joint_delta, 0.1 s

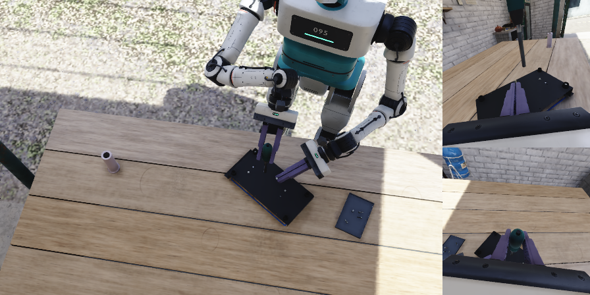R joints 67 11 -55 105 28 -105 57, 573 -17 301, 70 7 -71, 10 -100 0, 31. L joints 8 15 -20 107 44 -47 151, 543 35 113, 65 -65 -40, -71 -70 -3, 2. Torso joints 369. Base. Camera 1207 166 1661, -40 -22 -89, -41 91 -4

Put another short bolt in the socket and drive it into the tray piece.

R490491483494468503526490 L486462477449524598445498 B500500500
